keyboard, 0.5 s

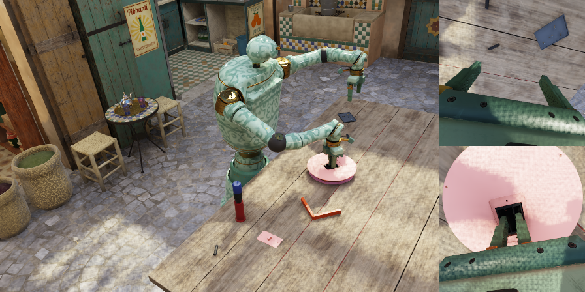R 437 1129 1504, 1 100 0, 24 0 -97, 16. L 640 938 1866, 0 100 0, 64 0 77, 110. Base. Camera 1173, -6 54 84, 99 11 0

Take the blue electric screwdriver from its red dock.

R> d17 r30 w4 z3
